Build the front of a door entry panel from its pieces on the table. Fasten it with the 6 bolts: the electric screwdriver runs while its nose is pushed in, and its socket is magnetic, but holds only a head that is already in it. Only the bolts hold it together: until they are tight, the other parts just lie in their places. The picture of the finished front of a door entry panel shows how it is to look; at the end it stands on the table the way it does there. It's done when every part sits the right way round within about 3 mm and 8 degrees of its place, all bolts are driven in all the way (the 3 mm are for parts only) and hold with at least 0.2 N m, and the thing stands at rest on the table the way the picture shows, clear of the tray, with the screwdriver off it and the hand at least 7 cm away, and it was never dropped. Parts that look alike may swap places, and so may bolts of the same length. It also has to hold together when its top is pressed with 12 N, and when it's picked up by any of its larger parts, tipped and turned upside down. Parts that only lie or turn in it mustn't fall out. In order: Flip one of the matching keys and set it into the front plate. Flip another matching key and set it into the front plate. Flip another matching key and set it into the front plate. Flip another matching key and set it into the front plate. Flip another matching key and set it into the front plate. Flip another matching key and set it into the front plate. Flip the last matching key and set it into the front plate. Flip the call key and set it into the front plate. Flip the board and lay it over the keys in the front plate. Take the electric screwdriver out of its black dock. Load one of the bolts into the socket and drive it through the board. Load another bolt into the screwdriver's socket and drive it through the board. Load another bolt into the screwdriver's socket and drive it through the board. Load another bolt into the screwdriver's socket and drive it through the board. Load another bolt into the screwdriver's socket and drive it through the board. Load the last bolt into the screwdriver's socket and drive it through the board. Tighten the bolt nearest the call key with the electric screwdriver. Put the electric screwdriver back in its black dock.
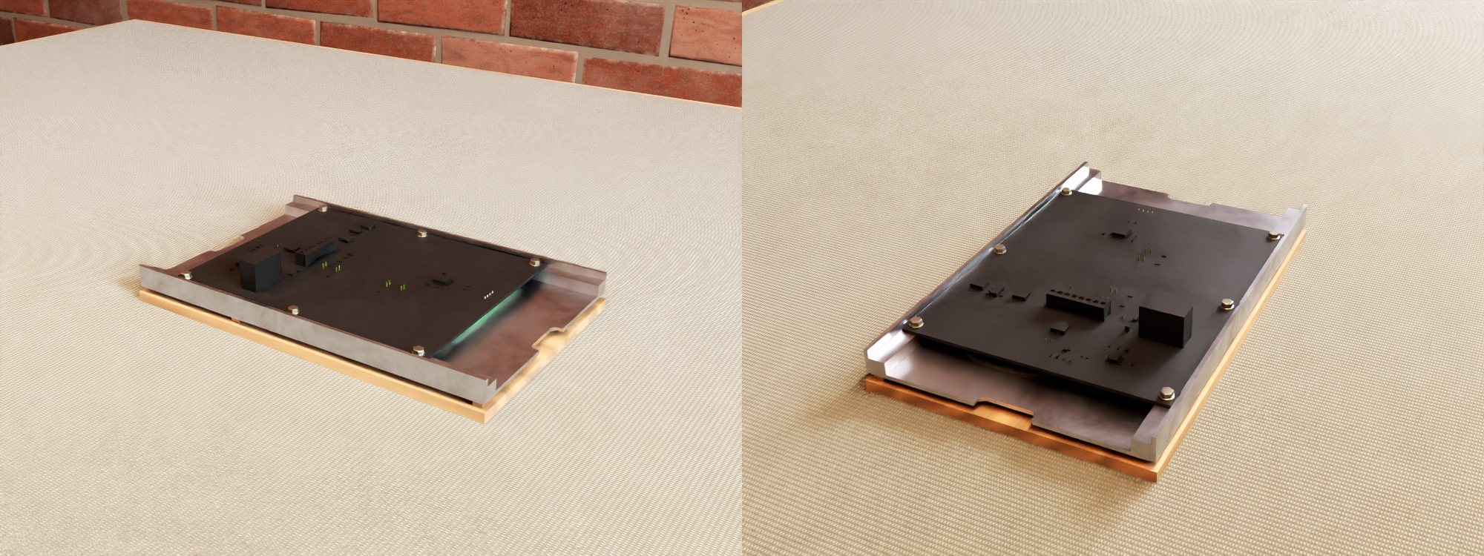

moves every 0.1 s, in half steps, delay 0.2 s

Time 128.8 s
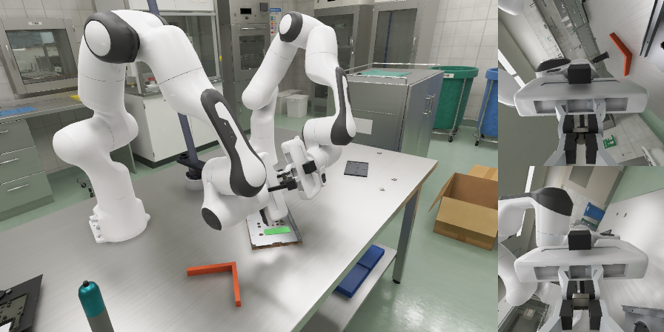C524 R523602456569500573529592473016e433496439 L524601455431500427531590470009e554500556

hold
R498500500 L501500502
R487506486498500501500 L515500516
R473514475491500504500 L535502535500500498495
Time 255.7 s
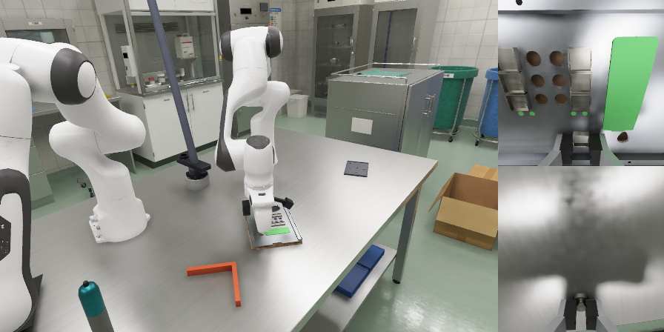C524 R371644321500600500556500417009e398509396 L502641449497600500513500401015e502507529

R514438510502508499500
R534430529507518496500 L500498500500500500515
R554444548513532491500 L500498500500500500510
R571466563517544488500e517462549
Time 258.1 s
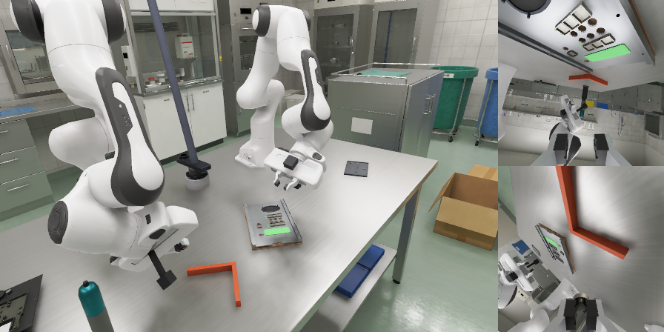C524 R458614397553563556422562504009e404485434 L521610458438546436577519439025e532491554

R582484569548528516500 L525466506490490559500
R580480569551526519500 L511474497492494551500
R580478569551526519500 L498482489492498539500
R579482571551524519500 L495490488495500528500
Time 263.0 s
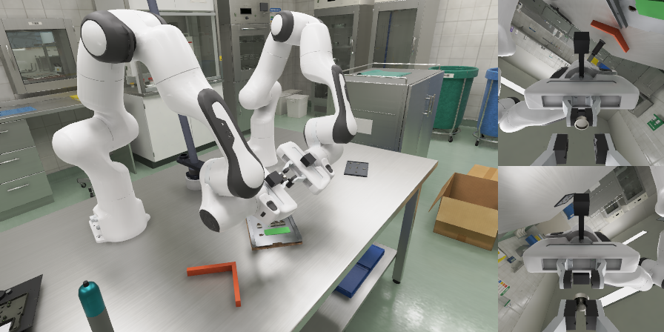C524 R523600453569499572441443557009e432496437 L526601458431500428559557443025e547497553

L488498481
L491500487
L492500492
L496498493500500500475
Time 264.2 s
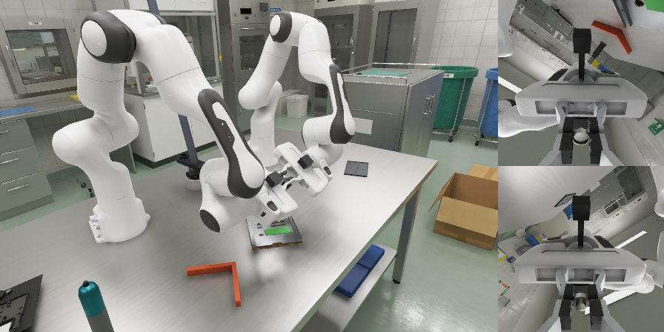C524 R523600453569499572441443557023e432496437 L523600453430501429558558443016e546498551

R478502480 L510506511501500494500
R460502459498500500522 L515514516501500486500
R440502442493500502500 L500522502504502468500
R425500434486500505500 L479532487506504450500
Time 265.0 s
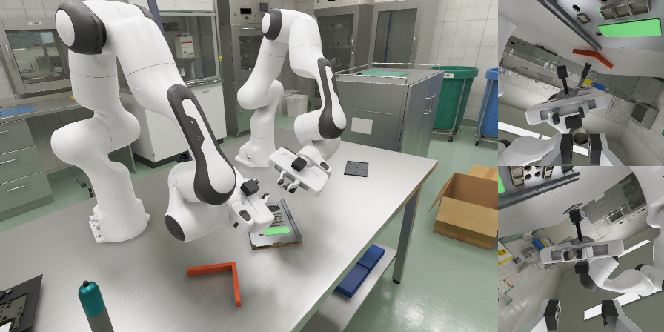C524 R503601437570509571443447563041e423491435 L521608452433530432574535442016e539495551

R416504432477498509500 L471534476512520441500
R416502432477498509500 L470534478514522444500
R416502432477496509500 L470532480515524446500
R416504432475496508500 L470534480515528446500
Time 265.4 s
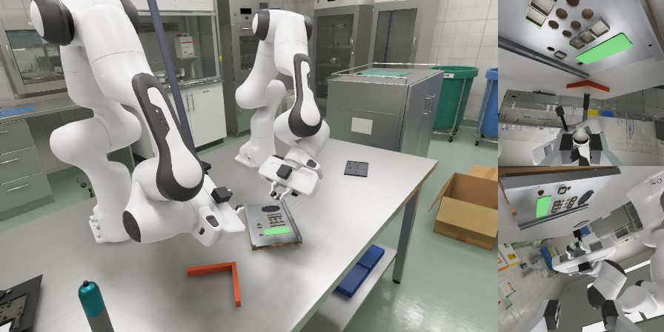C524 R485602423568525568446455571041e412487436 L515615447444561445574507433016e531495546

R415506436477496509500 L470532478515530448500
R412508437477496509500 L471534476516530450500
R407508440477496509500 L473534477518532453500
R403508443477496509500 L472536479522534454500
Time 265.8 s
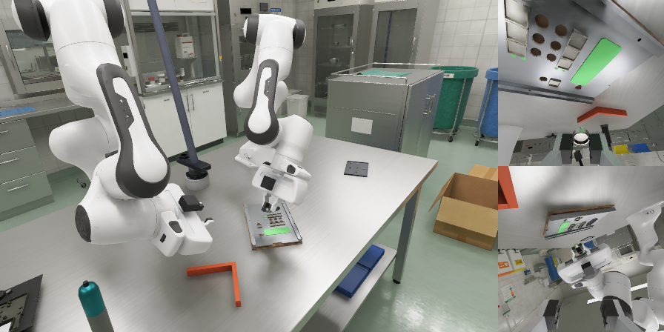C524 R467603409565541564447464577041e402484437 L509623443462585464557491418016e524498539

R403508450479494509500 L475538484523536458500
R404510454479494511500 L480540489524534463500
R403508458477494511500 L489538493520530468500
R400510461477494511500 L493528496516524475500
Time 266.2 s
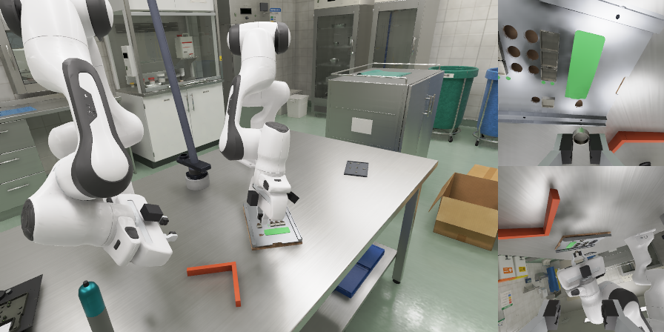C524 R446604398561554558446474580041e395482439 L504631439484598486530492405016e509503532

R397512465479494511500 L498520500512516484500
R396516469479494511500 L500512500509510490500
R397516475479494511500
R398516479479492511500
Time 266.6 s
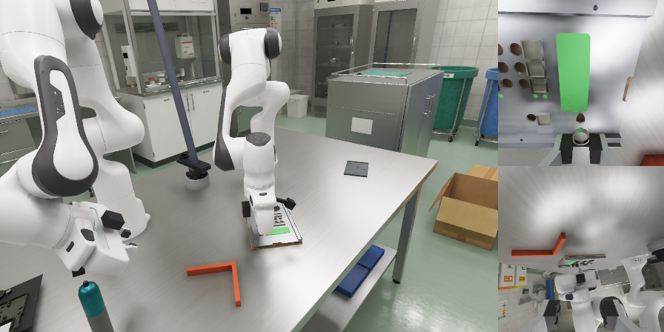C524 R427606391555566552445482582041e388481442 L503636439498600498515499401016e501509528

R395516483478492513500
R393516484478494513500
R394516489478494513500
R394518495480492514500
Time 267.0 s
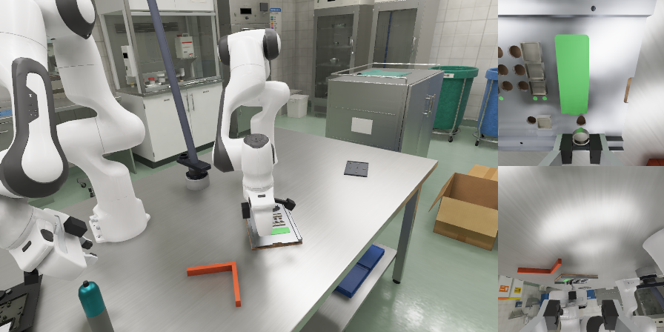C524 R405610387548577543443490581041e383481445 L503637439500600500513500401016e500510527

R396518497480492514500
R394516497480492514500
R394518497480492514500
R392520496480492514500
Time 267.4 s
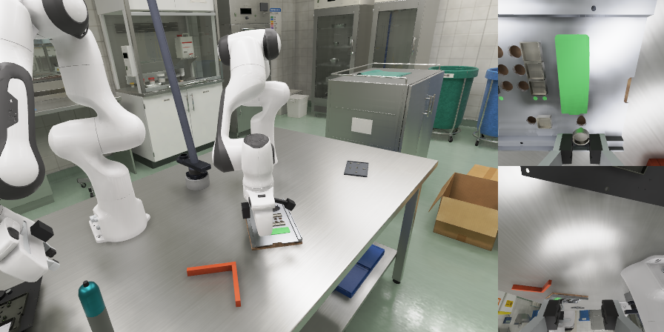C524 R379614386538587531439498579041e379481448 L503637439500600500513500401016e500510527

R390522496480492516500
R387522497482492516500
R389526498482492516500
R398532498482492514500
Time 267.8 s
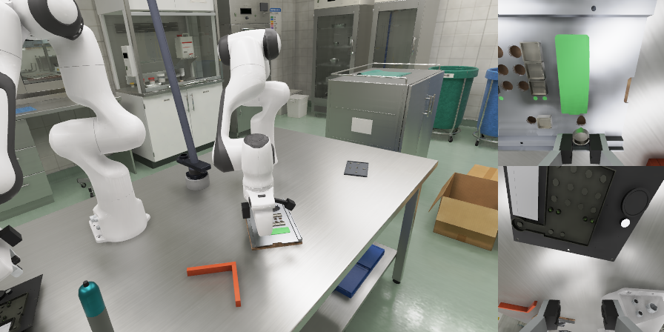C524 R356618385528594520434503575041e377481446 L503637439500600500513500401016e500510527

R422542498485494513500
R449548498487494511500
R471540499491496510500
R487526501496498507500
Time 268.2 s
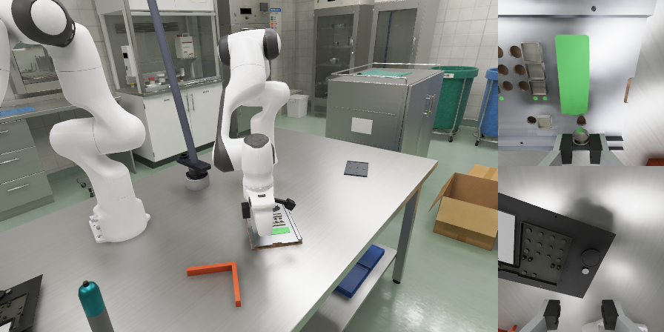C524 R338626385519598510430506571041e378484435 L503637439500600500513500401016e500510527

R496512499
L500500500
hold
hold
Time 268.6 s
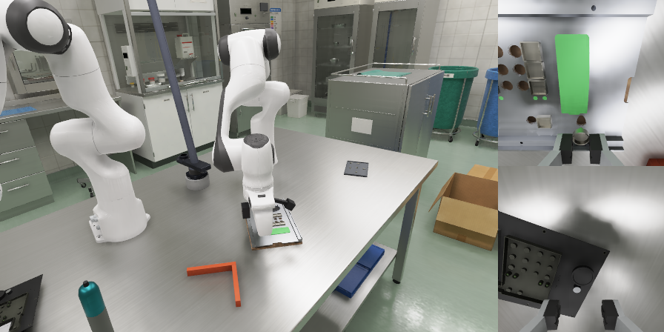C524 R335630385515599508428506569041e379487426 L503637439500600500513500401016e500510527

R500502500
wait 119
R500500500500500500503
R500512502500498502500 L500506500
R503534505498496501500 L500514500
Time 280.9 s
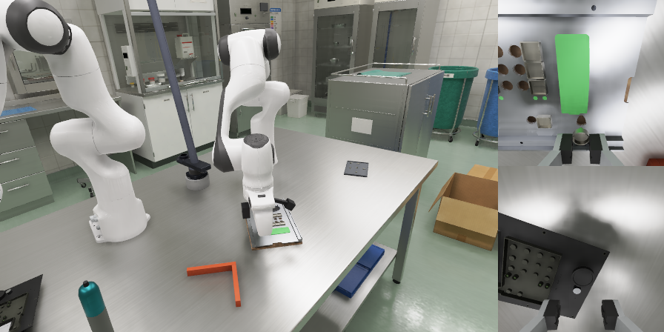C524 R335631385515599508428506569041e379487425 L503637439500600500513500401016e500510527

R505546505500496500496 L502518500e492512492
R505544503500496500500e505530448 L502514500
R504532501 L500510500
R501522502 L499506498
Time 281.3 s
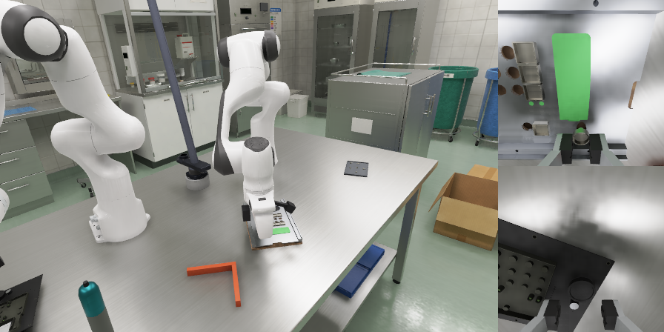C524 R335638386514599508426505568040e380490419 L503639439500600500513500401016e500511526

R501512502 L499504498
R501508502 L500504498
hold
R498502500500500500460 L502504500
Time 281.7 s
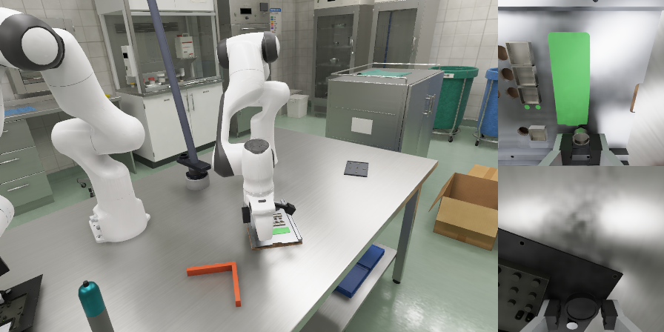C524 R336642386514599507426506567040e380494413 L503640439500600500513500401016e499512525

hold
L501504502
L499502504
L497500503
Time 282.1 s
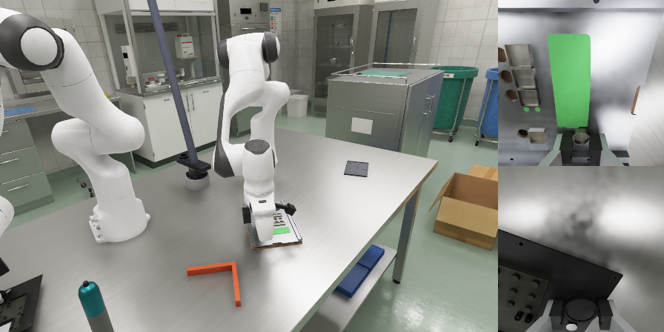C524 R336642386514599507426506567032e380494412 L503641439500600500513500401016e499512525

L495500503
L496500501
L498502500
hold
L500502498
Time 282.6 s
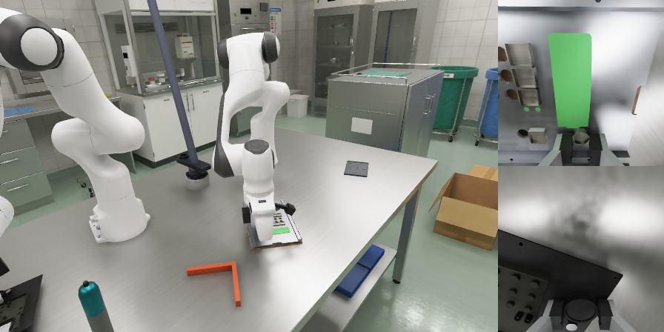C524 R336642386514599507426506567032e380494412 L503641439500600500513500401016e499512525

L500502498
L500502500
hold
hold
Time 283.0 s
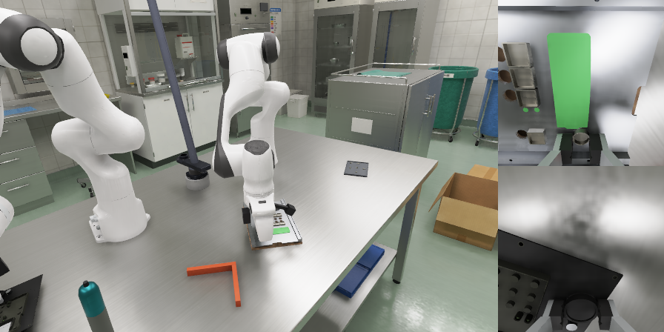C524 R336642386514599507426506567032e380494412 L503641439500600500513500401016e499513525

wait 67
R500498502
R500490502 L500500500
R500478500
R500466498
R502458499 L500498500500500500514
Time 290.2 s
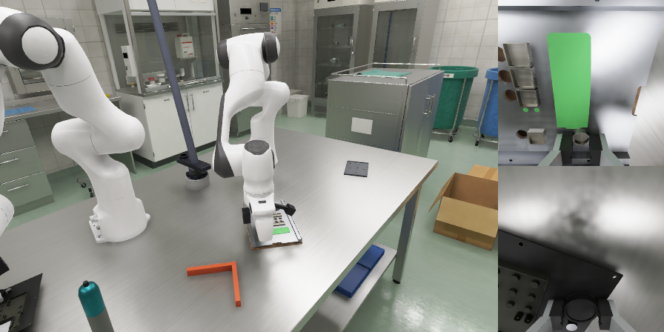C524 R336641386514599507426505567032e380494413 L503641439500600500513500401016e499513525

R500456498 L500498500500500500509
R500458500
R500468500
R500480500 L500496500
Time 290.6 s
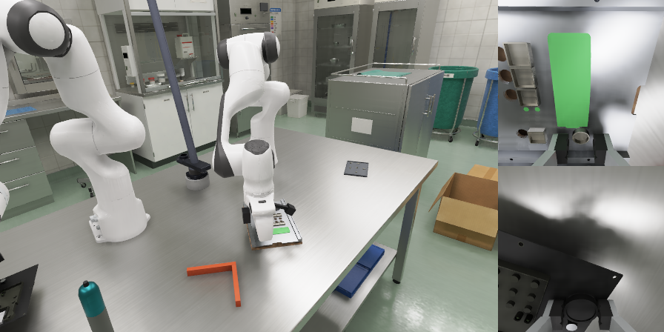C524 R336632386514599507426505567032e381488422 L503641439500600500513500401025e499512525

L498478500
L499458498
L500440498
L502438500
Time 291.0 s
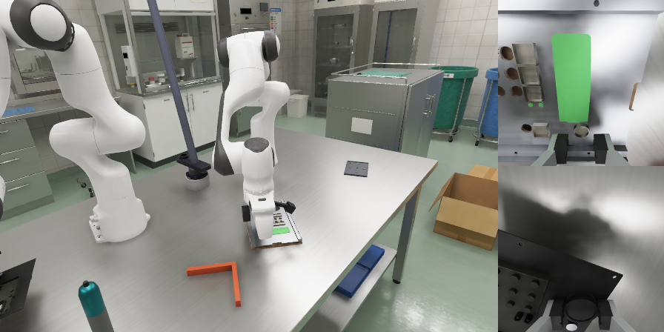C524 R336629386514599508426505567032e380485429 L503638439500600500513500401025e499511526

R500498500 L500442500
L500456500
L502470500
L502484500
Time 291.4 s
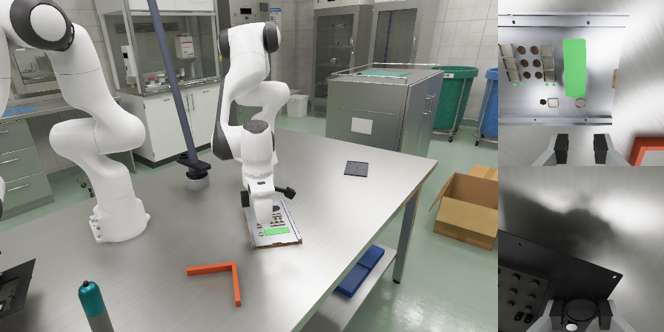C524 R336629386514599508426505567032e380485429 L503625439500600500513500401025e500504532

L500494500
hold
hold
hold
hold
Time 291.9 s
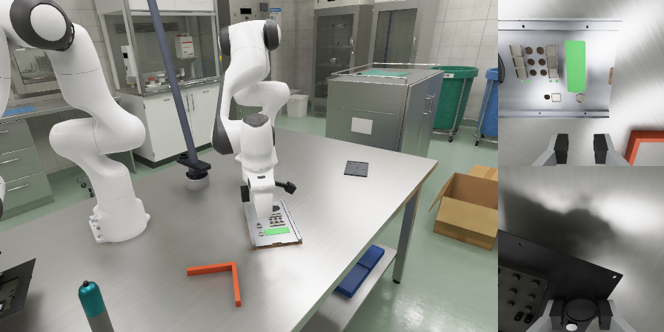C524 R336629386514599508426505567032e380485429 L503622439500600500513500401025e501502534

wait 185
R500494498500498498500
R505472489499488494500
R509448482500478490500
R510428476501470486500
R513420472502466482500
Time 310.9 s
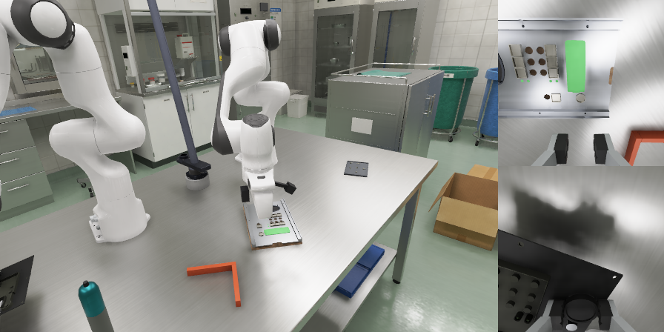C524 R336625385516598508422508562032e379484432 L503622439500600500513500401025e501502534

R518412467501462480500
R525412467499462477500
R529412466499462477500
R535416467499464477500
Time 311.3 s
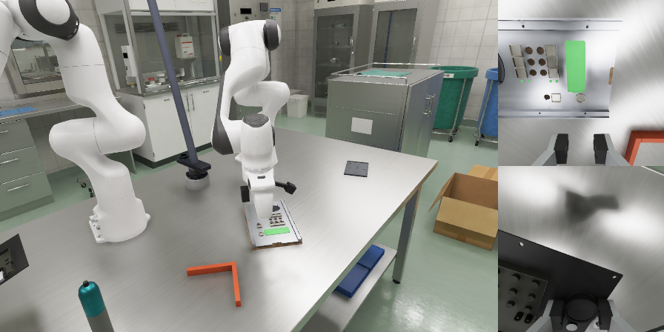C524 R339610380524596514411516543032e374481448 L503622439500600500513500401025e501502534

R541416469497464477500
R545418468496464474500 L501498502500498502497
R553422470496464474500 L503492505496484507500
R561428470494464474500 L507486506493468513500
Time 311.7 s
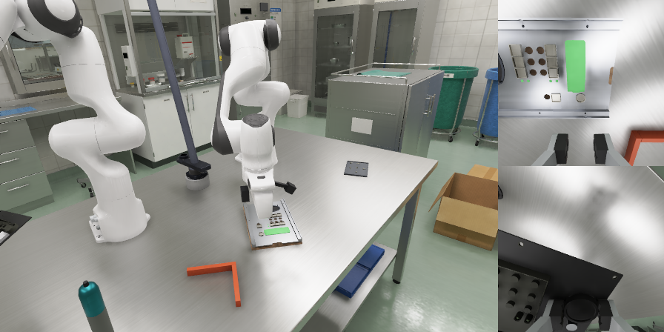C524 R347589372535591521407533513032e372481456 L503622439500600500513500401025e501502534

R568432473492466473500 L510480509491456518500
R574436477492466473500 L511476513492446525500e515478524
R577444478492466473500 L511474513493442527500
R581452479492468473500 L509474514497444530500
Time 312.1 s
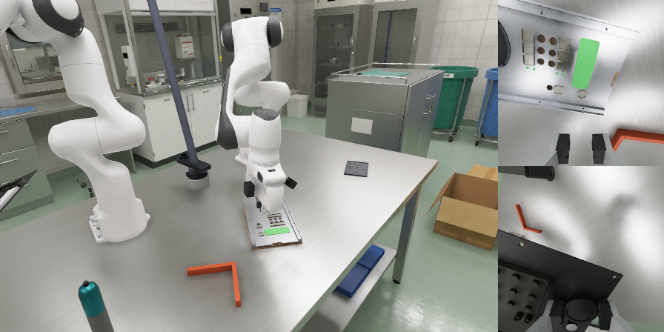C524 R360574366545585526414550487032e372481457 L505619440490599494539498408022e503500536

R585458482491470471500 L513474514501444531500
R588464484489470470500 L514472512502446533500
R592474487487470470500 L510472511504446534500
R593480492486470472500 L512472511506448534500
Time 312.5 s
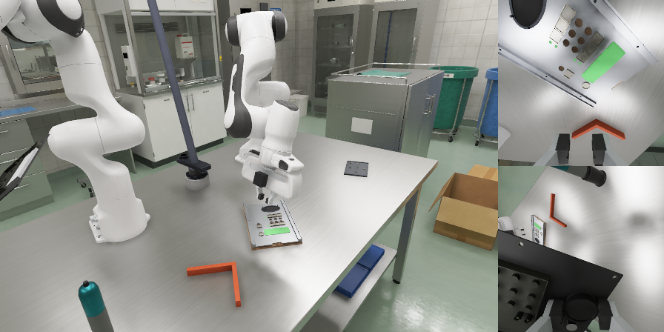C524 R378564362554578532432563463032e372481455 L507613443473595484573510433022e507495542

R592482496487472470500 L508470508508450537500
R593482500485474470500 L513468507509450537500
R593486506485474470500 L511468505513452540500
R594490513485476470500 L511468505515454541500
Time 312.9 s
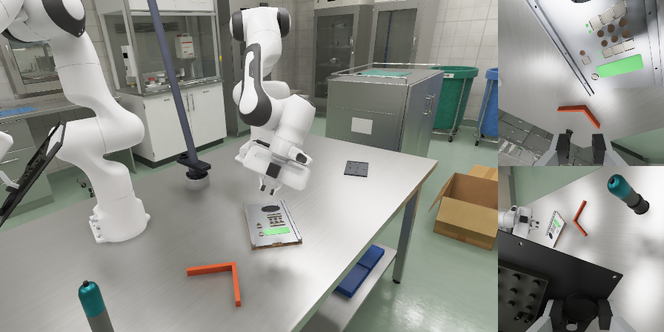C524 R397560360561569538457570443032e374481452 L509607445457586474588534467022e511492547

R593494516483476469500 L511470505517456541500
R591494522481478467500 L510466502518456544500
R591496530483478467500 L510466500520458544500
R588500536483480469500 L509466498522462544500
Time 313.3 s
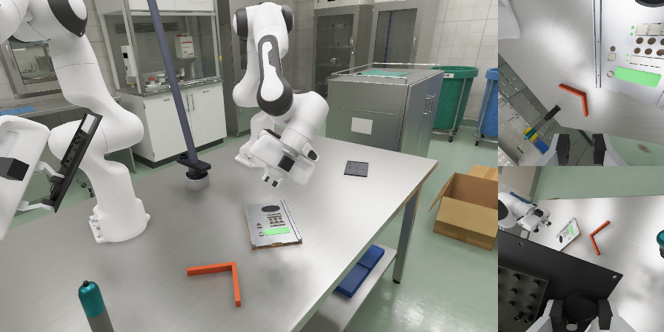C524 R418558363568560542485568428032e375481452 L511600446443574465579562503022e514489551

R588502538481482469500 L507466496524464547500
R587502542479482466500 L507466496524466547500
R586504546479482466500 L508468494526468547500
R583506549479484466500 L506468493527470550500
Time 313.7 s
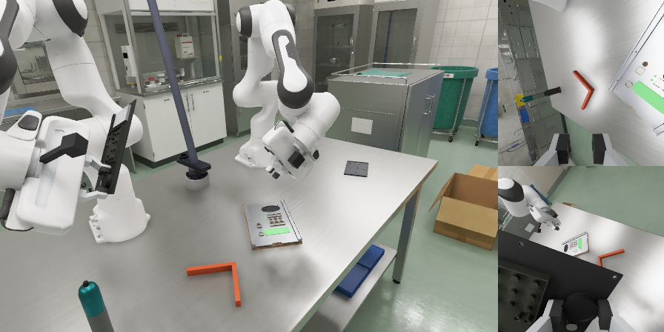C524 R437557371574549546512557419032e374481453 L513593445431559458548580536022e517488554

R578508552479486466500 L506470491529474550500
R576510553479486466500 L504468491529476550500
R575510555479486466500e496502493 L502468490531478551500
R574512559479488466500 L501466488530480553500
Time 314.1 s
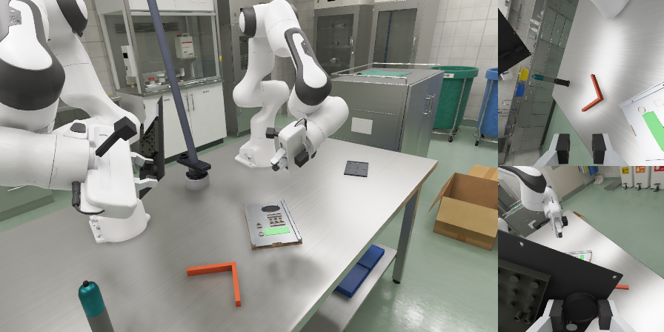C524 R454559381579538548535537414032e373481454 L514586444423542453507580560022e520488554

R572512561479490466500 L497468487532484553500e503508486
R571512565477490466500 L493470486532488553500
R568514566477492466500 L483476484532490553500
R568516566477492466500 L482484481531492551500
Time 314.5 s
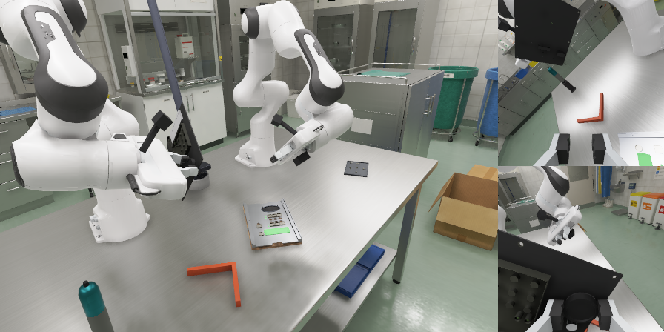C524 R471561394582526551550511414032e373481452 L514579441417523449470557576022e521489552

R567514564477494466500 L481488485526496545500
R567512564477496466500 L484494488522498536500
R566514566477496466500 L490498491515498524500
R566514568479496468500 L491500496509500514500
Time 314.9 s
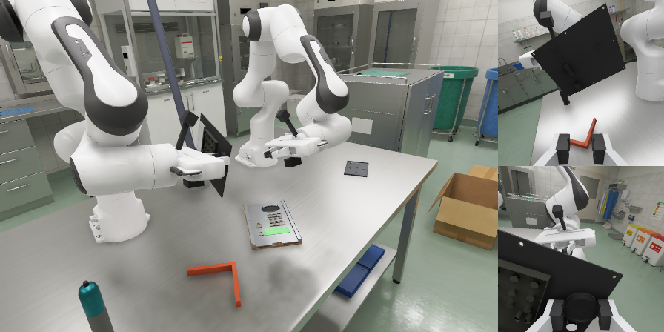C524 R486563407584513552554482418032e378481450 L510575438415505448450524583022e523492548

R558512559480498471500 L496500499504500507500
R546510546483500475500 L498500500
R531508532490500483500
R518506521494500490500
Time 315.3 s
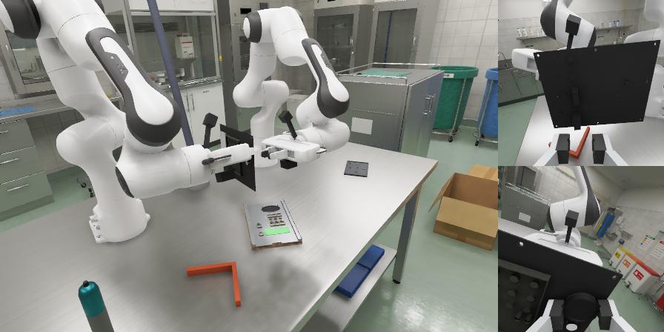C524 R498565419585503553549458423032e387480448 L509575437415500448448514585022e523493546

R506504508
hold
hold
hold
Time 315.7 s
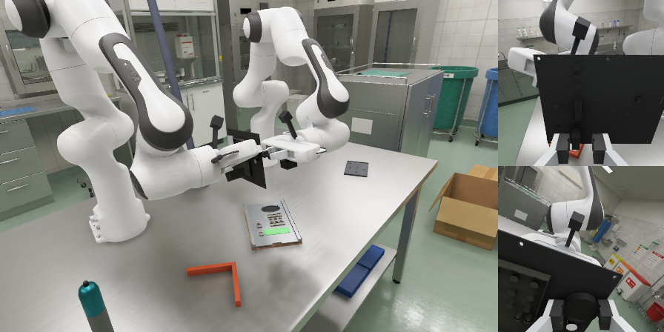C524 R503566424585499552545450426032e392480447 L509575437415500448448514584022e523493546

R500500500
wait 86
L488498491
L472496479500500498500
L463494475
L468496478
L475498484
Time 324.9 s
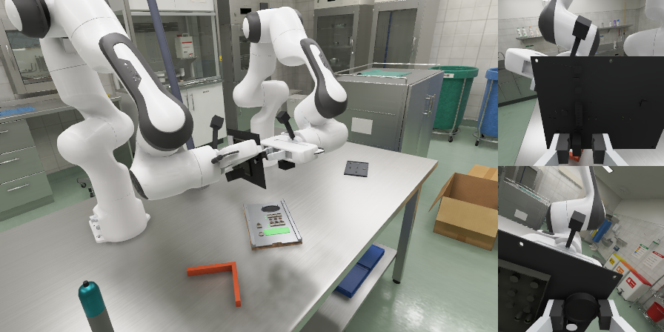C524 R503566424585499552545450426032e392480447 L506575435415501448449514585022e522493546

L482498489
hold
L498500500
L500500500500500500478
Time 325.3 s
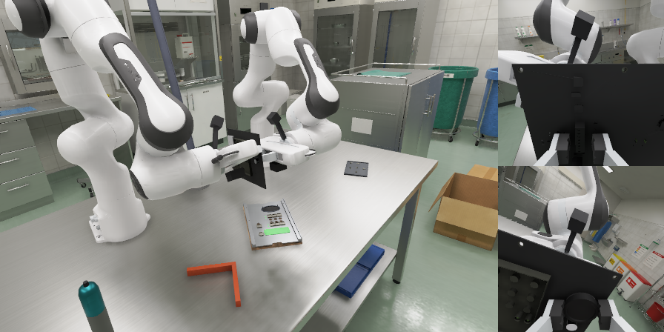C524 R503566424585499552545450426032e392480447 L500574431415501448449514585022e521494544

hold
hold
hold
L498500500
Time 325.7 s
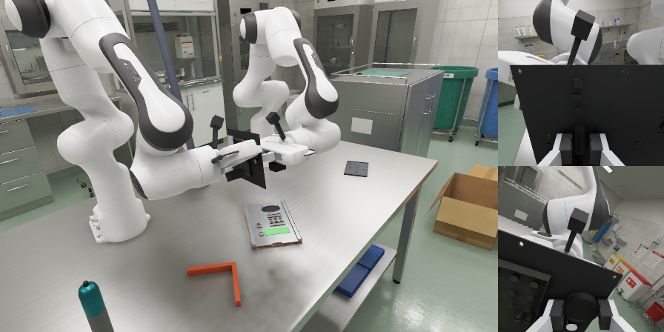C524 R503566424585499553545450426032e392480447 L500574431415501448449514585010e521494544

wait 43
R500500500500500500515
R500500500500500500508
hold
hold
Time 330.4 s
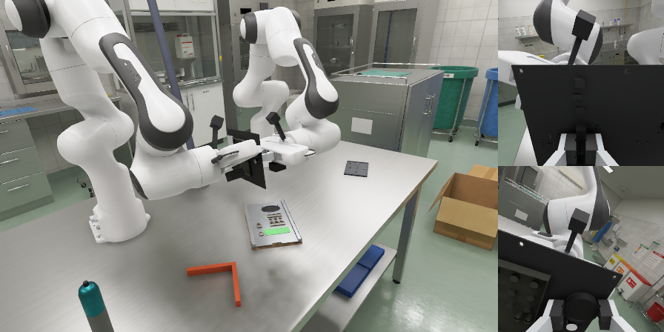C524 R502566424585499553545450426032e392480447 L500574431415501448448514584008e521494544

hold
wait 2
R497500497
R491502494
R484500488
